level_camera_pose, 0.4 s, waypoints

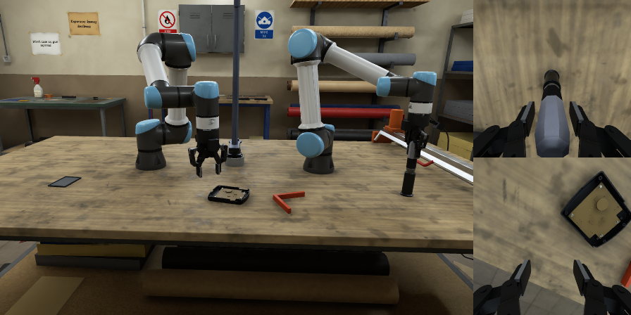R -93 352 1051, 1 100 1, 89 -1 46, 60. L 690 317 1202, 1 100 -1, -4 0 -100, 50. Camera 1260, 0 28 96, 100 -1 0
R477588513501600501589499546060 L672579550501600499496500400050

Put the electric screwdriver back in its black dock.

L672572551501600499496500400057
